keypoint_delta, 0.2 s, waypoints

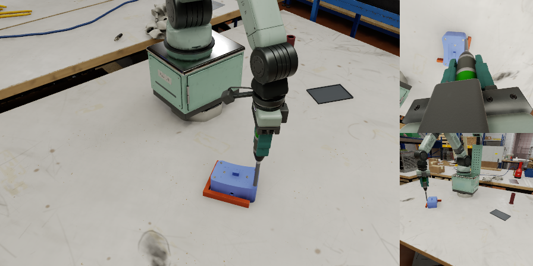R 147 599 659, 0 100 0, 2 0 -100, 34. Camera 816, 0 65 76, 100 0 0

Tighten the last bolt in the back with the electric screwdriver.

R500499500502501466500501534
